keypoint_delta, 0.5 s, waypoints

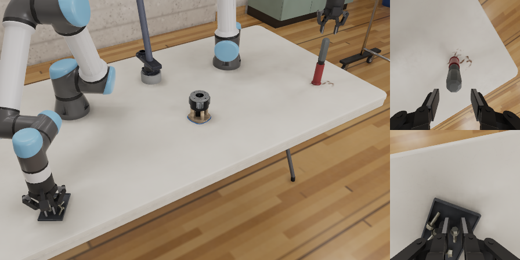R -454 955 822, 0 100 0, -93 0 -38, 17. L 616 703 1666, 0 100 -1, 100 0 -9, 50. Camera 985, 1 61 79, 100 -1 0

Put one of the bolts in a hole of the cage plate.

R500493500484499494516499507
